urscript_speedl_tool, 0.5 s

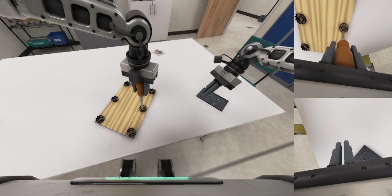R 289 362 318, -49 86 -17, -5 16 99, 7. L -25 290 264, -1 100 -1, 92 0 -39, 37. Base. Head 0 52. Camera 456, 0 79 62, 100 0 0

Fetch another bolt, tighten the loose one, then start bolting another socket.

speedl(in_tool([-0.201, 0.034, -0.053, -0.35, -0.76, 0.34]), a=5) # right
rq_move(235) # right
speedl(in_tool([-0.001, -0.001, 0.002, 0.00, 0.00, 0.00]), a=5) # left
rq_move(193) # left
set_base([0.000, 0.000, 0.000])
set_head([0.00, 0.00])
